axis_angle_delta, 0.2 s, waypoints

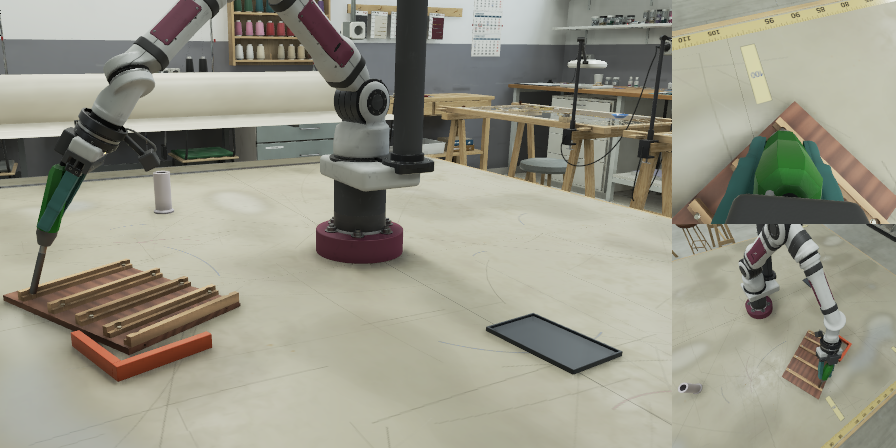R 545 44 136, 49 -20 -84, -37 -93 1, 29. Camera 574 1058 379, -43 -87 -26, -90 44 0

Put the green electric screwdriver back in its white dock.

position: -0.6 0.3 0.0; rotation: -0.26 -0.97 0.00 2.5; gripper: 0.0
